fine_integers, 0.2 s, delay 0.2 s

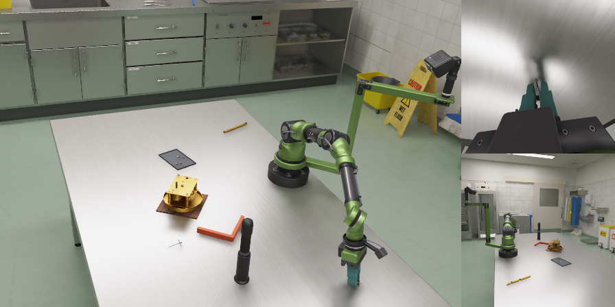R 508 350 17, 6 18 -98, -98 19 -3, 11. Camera 1715 333 1079, -82 -28 -50, -36 93 7
50754,35032,1711,-18937,22978,1482,1139

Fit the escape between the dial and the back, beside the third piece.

50755,35029,1502,-18935,22983,1486,1138
